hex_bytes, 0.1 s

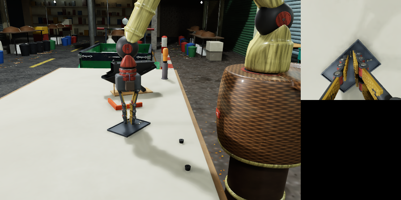R -81 377 904, 0 100 0, 97 0 25, 12. Base. Camera 400, 0 31 95, 100 -1 0

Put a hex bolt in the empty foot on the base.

800800800800800800F47800800800
